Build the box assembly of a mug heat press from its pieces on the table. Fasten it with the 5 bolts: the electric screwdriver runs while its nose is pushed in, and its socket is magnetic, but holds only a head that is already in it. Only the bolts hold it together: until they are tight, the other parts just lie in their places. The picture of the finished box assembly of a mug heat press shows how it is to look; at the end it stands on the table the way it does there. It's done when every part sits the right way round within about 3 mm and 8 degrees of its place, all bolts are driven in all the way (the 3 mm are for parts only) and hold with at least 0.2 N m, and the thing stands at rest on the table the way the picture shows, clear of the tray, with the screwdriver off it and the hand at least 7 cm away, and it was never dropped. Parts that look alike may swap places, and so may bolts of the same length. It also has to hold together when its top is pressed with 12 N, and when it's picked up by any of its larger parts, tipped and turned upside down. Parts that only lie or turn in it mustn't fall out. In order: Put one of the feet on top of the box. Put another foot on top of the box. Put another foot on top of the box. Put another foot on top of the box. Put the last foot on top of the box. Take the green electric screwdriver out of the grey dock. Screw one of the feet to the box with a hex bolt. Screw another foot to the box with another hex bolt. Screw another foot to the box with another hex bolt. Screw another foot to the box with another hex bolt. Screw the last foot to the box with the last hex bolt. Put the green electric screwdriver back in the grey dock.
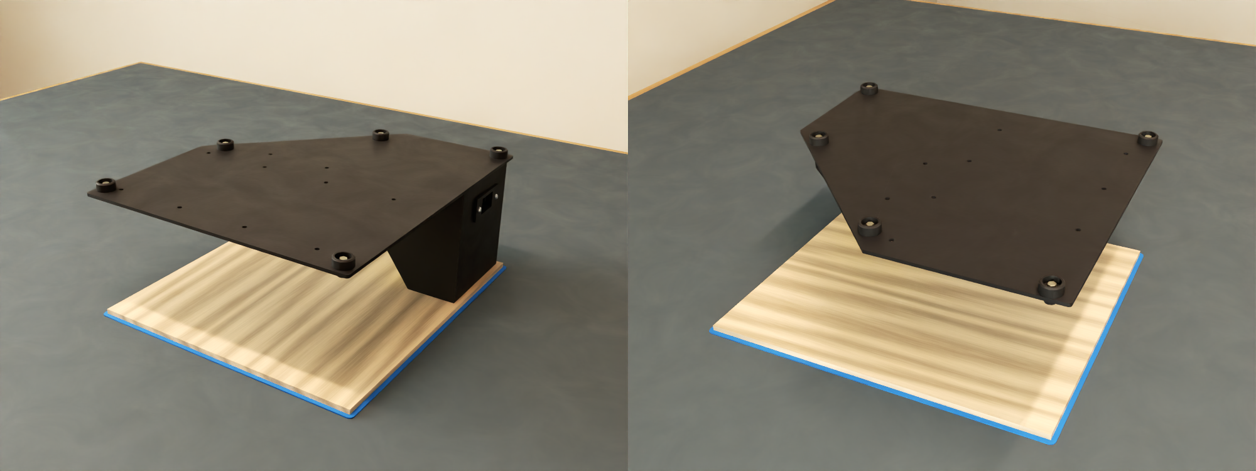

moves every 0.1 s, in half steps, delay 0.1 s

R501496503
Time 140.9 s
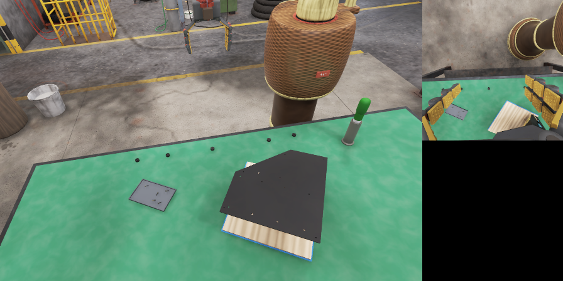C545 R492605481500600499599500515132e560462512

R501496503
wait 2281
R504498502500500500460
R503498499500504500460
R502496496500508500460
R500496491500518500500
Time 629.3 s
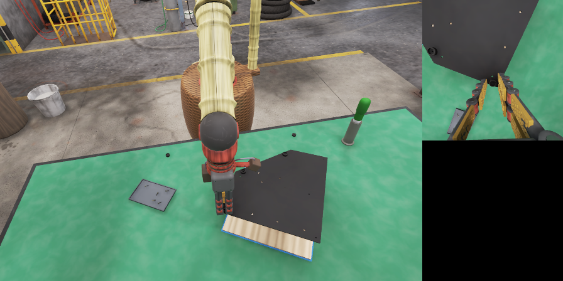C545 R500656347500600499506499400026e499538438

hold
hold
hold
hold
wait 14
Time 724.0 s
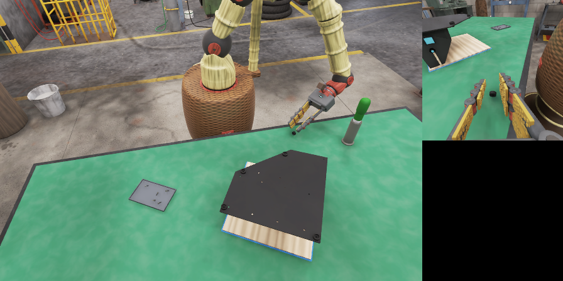C545 R582680452428553455447500585031e575553495

R489496503521504466507
R489494503521504466500
R487496502521504466500
R487496502521502466500
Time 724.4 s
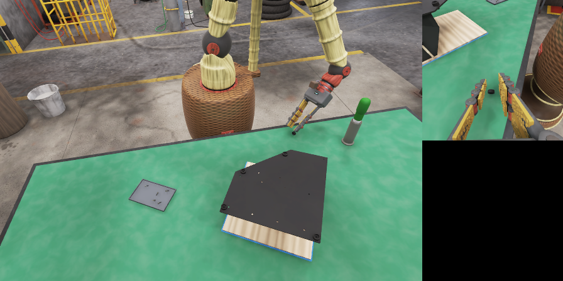C545 R580680452443575466449500586028e561540493

R487498502522502464500
R487498502522504464500
R487500502521504466500
R489500503519504465500
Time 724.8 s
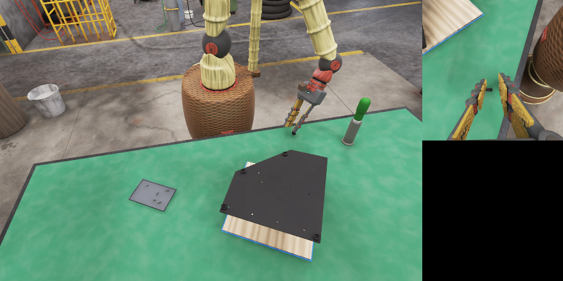C545 R578680452463590479450500587028e546531491

R489502503519502465500
R488502505521502466500
R489504503520502468500
R490506501516504470500
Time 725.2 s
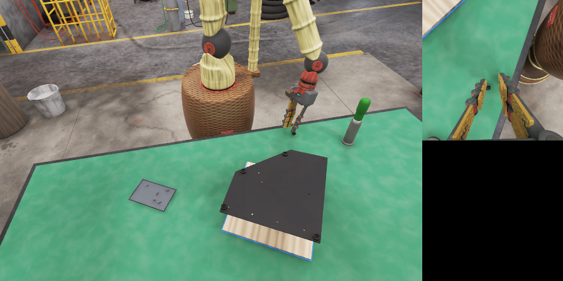C545 R576681452486599493452500587028e535526489

R495510502512502477500
R498512504509502484500
R505510507
R508506511
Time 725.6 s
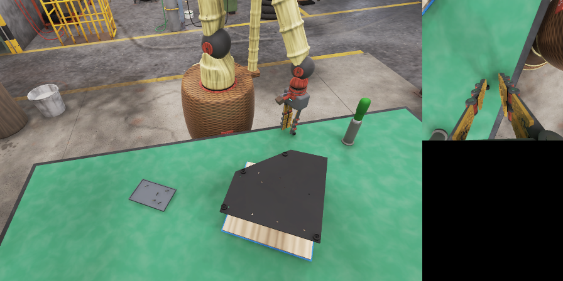C545 R575683452500600501453500588028e532526487

R510500510
R511498508
R509496505
R504494505
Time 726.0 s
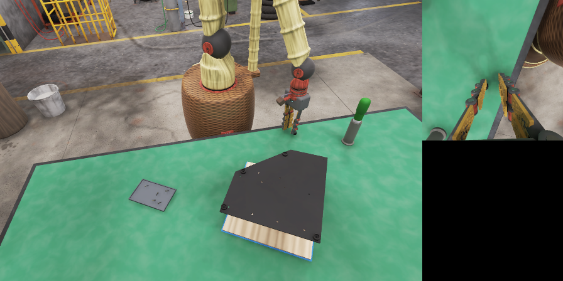C545 R577684454500600501453500588028e534526487

hold
hold
hold
hold
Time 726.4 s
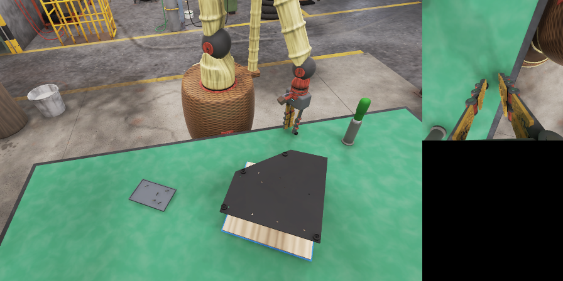C545 R578684454500600501453500588028e534526487

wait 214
R504496497
R510496494
R518498492
R523500492
